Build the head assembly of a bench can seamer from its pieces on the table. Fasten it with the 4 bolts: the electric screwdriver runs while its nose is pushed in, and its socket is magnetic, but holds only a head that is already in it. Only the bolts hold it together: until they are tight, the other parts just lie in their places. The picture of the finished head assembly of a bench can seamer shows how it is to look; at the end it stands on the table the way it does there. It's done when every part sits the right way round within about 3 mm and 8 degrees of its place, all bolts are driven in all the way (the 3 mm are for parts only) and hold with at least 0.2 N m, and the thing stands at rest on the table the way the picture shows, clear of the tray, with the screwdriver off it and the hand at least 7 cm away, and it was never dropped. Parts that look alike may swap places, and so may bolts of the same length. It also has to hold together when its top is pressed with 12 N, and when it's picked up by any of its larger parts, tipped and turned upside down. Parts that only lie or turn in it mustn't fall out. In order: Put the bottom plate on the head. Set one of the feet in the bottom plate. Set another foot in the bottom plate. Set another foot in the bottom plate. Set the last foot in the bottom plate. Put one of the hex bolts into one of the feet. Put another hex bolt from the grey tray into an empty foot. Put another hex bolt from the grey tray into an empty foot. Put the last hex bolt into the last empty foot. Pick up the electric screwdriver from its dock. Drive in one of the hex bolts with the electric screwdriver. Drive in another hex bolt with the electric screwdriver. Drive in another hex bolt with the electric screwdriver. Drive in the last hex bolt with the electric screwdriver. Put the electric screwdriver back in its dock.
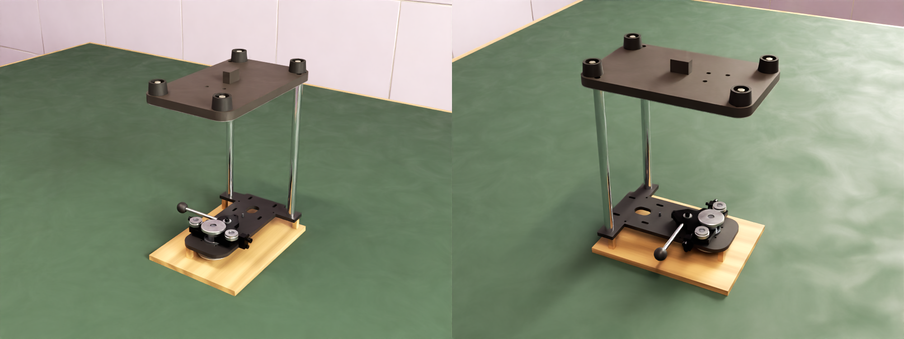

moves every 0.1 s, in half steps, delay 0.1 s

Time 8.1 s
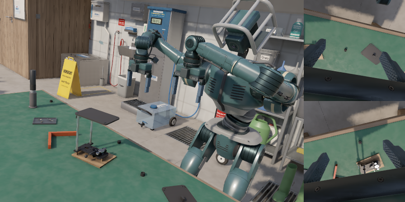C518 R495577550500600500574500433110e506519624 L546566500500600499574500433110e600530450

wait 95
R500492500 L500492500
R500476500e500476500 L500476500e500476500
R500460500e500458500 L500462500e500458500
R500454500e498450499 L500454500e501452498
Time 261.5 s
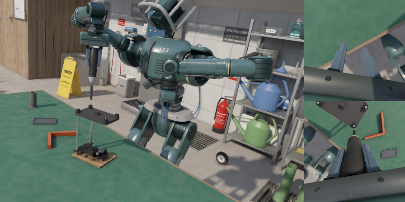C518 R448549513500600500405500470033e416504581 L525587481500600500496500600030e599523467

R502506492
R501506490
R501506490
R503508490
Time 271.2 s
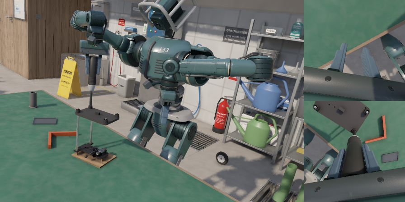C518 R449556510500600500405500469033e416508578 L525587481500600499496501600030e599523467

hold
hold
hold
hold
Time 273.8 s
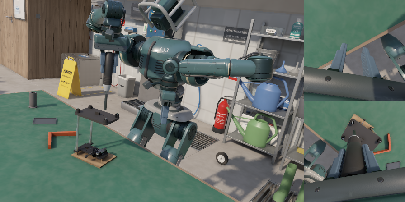C518 R469547482500600500405500469033e443505551 L525587481500600500496501600030e599522467

R504506493
R501506498
R500504500
hold
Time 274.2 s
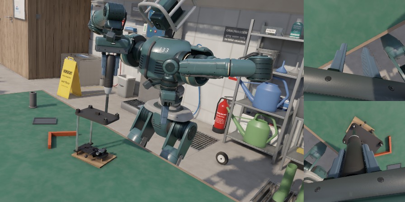C518 R470549480500600500405500469033e445506550 L525587481500600500496500600030e599523467

hold
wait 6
R499500497
R500504494
R503506490
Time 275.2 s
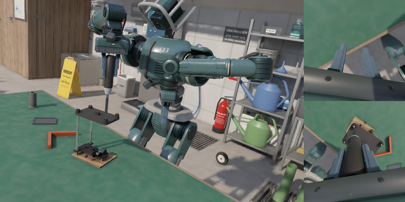C518 R470549480500600500405500469033e445507550 L525587481500600500496500600030e599523467

R504506489
R501506490
R500506494
R499506496
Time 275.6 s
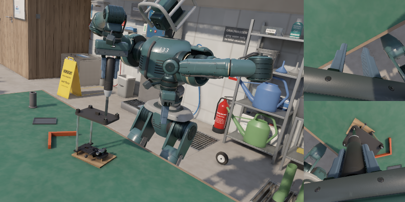C518 R470551478500600500405500469033e447508548 L525587481500600500496500600030e599523467

R501504498
R500502500
R500502500
R500500500
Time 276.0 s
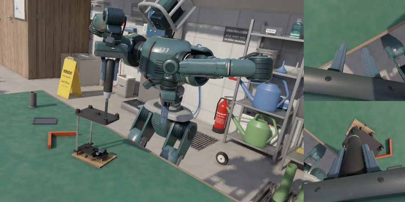C518 R470552477500600500405500469033e447509548 L525587481500600500496500600030e599523467

hold
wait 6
R502500501
R502502501
R500502500
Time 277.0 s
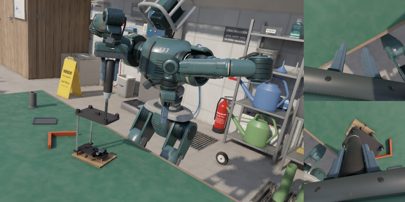C518 R471553477500600500405500469033e447509548 L525587481500600500496500600030e599523467

R500502500
hold
R499502502
R499502502
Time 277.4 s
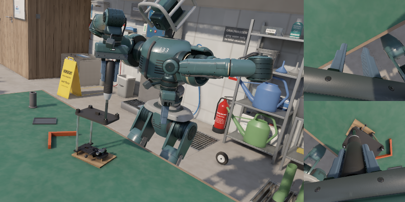C518 R471553477500600500405500469033e446509548 L525587481500600500496500600030e599523467

hold
hold
hold
R499500502
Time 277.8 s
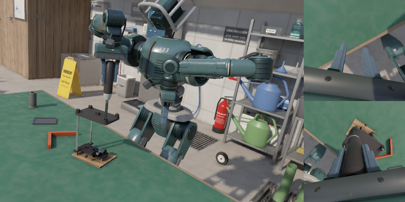C518 R471554477500600500405500469033e446509548 L525587481500600500496500600030e599523467

hold
hold
R500500500
hold
hold
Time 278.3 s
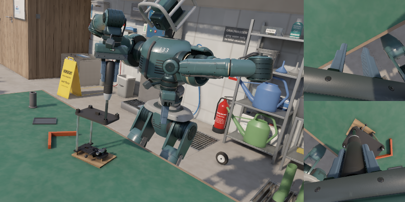C518 R471554477500600500405500469033e446509548 L525587481500600500496500600030e599523467

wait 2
R500504500
R500506500
R500508500
hold
R500508500
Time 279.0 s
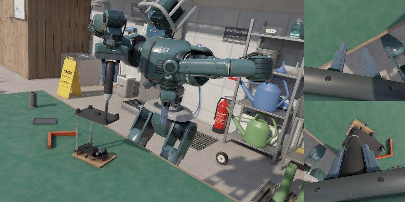C518 R471554478500600500405500469033e446509548 L525587481500600499496501600030e599522467

hold
R500508500
R498508499
hold
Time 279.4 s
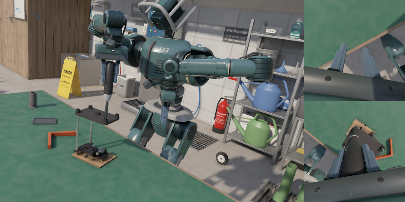C518 R471554478500600500405499469033e445509548 L525587481500600500496501600030e599523467

R498510499
hold
R500508500
hold
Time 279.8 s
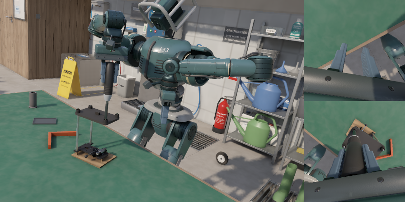C518 R471555478500600500405500469033e445510548 L525587481500600500496501600030e599523467

R500508500
hold
R498510499
hold
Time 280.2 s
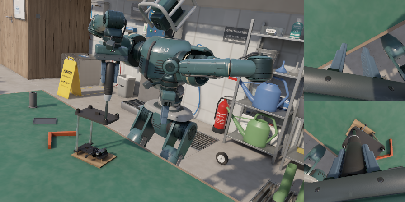C518 R471555478500600499405499469033e445510548 L525587481500600500496501600030e599523467

hold
hold
hold
R501510498
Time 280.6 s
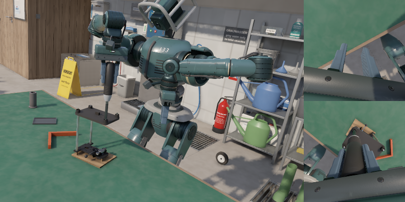C518 R471555478500600500405500469033e445510548 L525587481500600499496501600030e599523467

hold
hold
hold
hold
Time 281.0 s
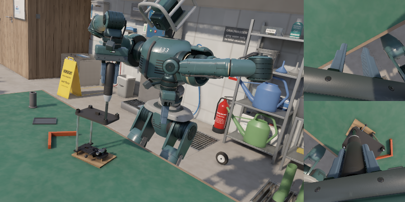C518 R471555477500600500405499469033e445510548 L525587481500600499496501600030e599523467

hold
hold
hold
Re489528494
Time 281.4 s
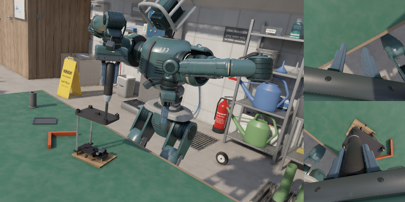C518 R471555477500600500405500469033e445510548 L525587481500600500496501600030e599523467

hold
R498508499
hold
R500508500
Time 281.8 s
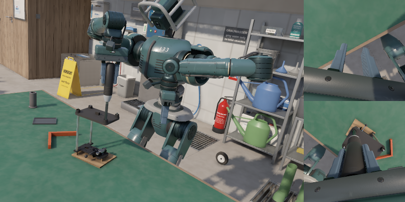C518 R471555477500600500405500469033e444513547 L525587481500600499496501600030e599522467

R500510500
hold
hold
hold
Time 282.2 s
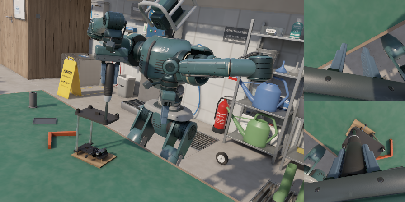C518 R471556478500600500405499469033e444513547 L525587481500600500496501600030e599522467

R498510499
hold
hold
R500510500
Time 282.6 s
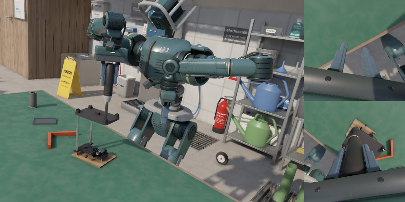C518 R471556478500600500405500469033e444513547 L525587481500600499496501600030e599522467

hold
hold
hold
R500510500
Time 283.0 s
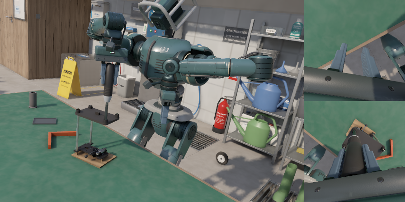C518 R471556478500600499405500469033e444513547 L525587481500600499496501600030e599522467

hold
hold
R498510499
hold
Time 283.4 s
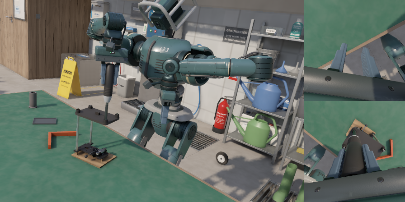C518 R471556478500600499405499469033e444513547 L525587481500600499496501600030e599522467

hold
R500510500
hold
hold
